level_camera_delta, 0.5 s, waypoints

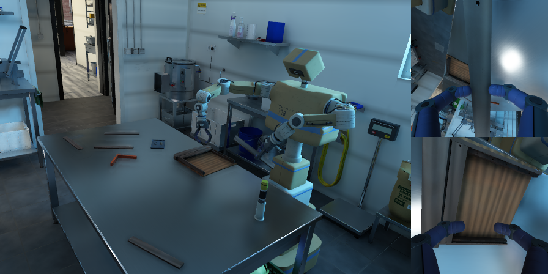R 39 770 1829, 13 97 -19, 79 -21 -57, 44, tips 0 -31 130, 0 30 131. L 321 667 1475, -43 78 45, -37 30 -88, 25, tips 0 22 130, 0 -19 130. Base. Camera 894, 3 37 93, 100 -7 0

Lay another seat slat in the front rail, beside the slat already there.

R571458414449457486499t500500500i500500500 L482508526515515538485t500490494i500514493 B500500500
